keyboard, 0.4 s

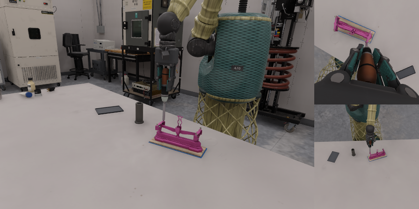R 39 190 815, -1 100 1, -92 -1 40, 28. Camera 429, 1 32 95, 100 -3 0

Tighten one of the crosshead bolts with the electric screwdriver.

> f1 x28
